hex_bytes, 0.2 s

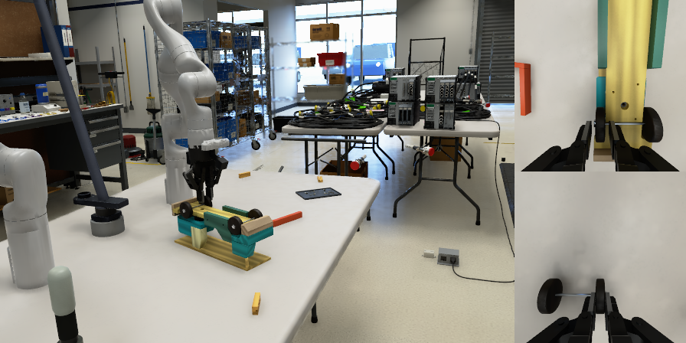R -512 453 658, 0 100 0, 100 0 -10, 11. L -167 370 1279, 0 100 0, -69 0 -72, 24. Camera 509, -1 24 97, 100 4 0

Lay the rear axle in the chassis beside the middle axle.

8017FD7DB800800800FFF7FF8007DC800800800B7C
